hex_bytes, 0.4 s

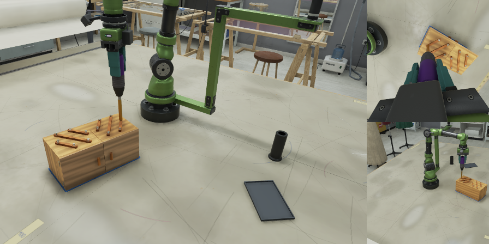R -173 292 782, 3 100 -1, -15 -1 -99, 37. Camera 1348, 3 51 86, 100 -6 0

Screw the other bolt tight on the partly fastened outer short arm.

8028178017F2800BADB6E
